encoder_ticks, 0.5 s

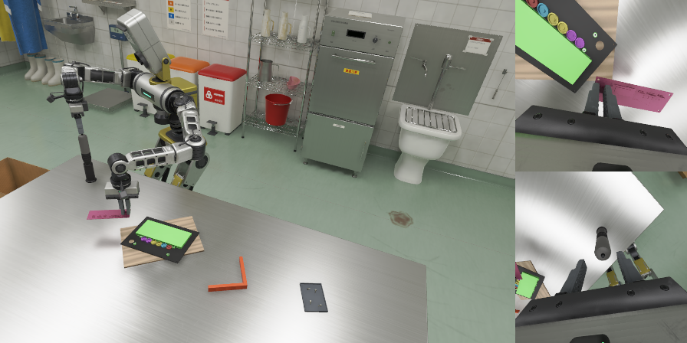R joints 103 10 -83 81 -79 101 -91, 441 8 273, 0 0 -100, -28 -96 0, 56. L joints 71 64 -69 79 -99 92 69, 474 436 107, -1 1 -100, 82 -57 -1, 9. Torso joints 360. Base. Camera 902 1476 986, -62 -57 -53, -71 70 9
3221,2163,1103,2966,1154,3198,1008,56,2851,2777,1260,2949,919,3092,2828,9,360,0,0,2048

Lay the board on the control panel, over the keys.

3221,2162,1103,2966,1154,3198,1007,56,2810,2851,1267,2780,947,3033,2385,0,360,0,0,2048
